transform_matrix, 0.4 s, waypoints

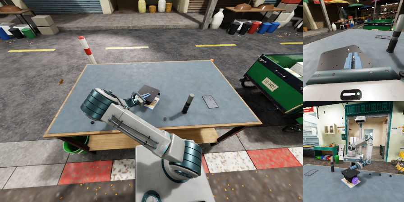R 555 112 132, 55 -81 -19, -83 -56 1, 6. Base. Camera -1 143 753, 62 -6 -78, -10 -99 0
matrix: 0.114 -0.825 0.553 0.555 -0.155 -0.565 -0.810 0.112 0.981 0.006 -0.193 0.132; gripper: 0.006
base: 0.000 0.000 0.000

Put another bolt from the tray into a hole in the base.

matrix: 0.114 -0.825 0.553 0.555 -0.155 -0.564 -0.811 0.112 0.981 0.006 -0.193 0.129; gripper: 0.000
